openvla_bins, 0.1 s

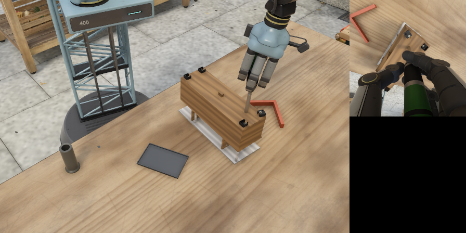R 225 -109 948, -16 72 68, -36 60 -72, 26, tips 0 -18 176, 30 -3 174, 0 32 179, -30 -2 174. Base. Camera 1638, 0 -71 -71

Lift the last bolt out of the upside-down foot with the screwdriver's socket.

128 129 128 128 128 128 20 128 126 129 128 129 128 128 130 129 128 129 129 128 128 128
